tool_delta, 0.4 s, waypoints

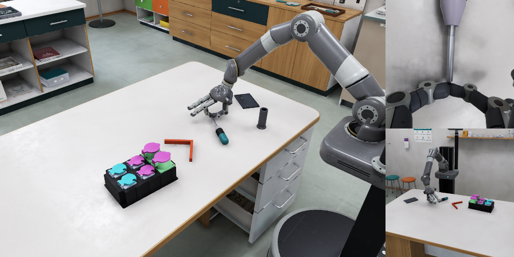R 101 895 1396, -38 92 -10, -89 -40 -23, 0, tips 0 -11 157, 30 112 167, 0 6 160, -30 114 166. Base. Camera 915, 1 57 82, 100 -1 0

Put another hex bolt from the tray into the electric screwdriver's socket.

R503501500497500500500t500501499i500500501m500499499r500504497 B500500500
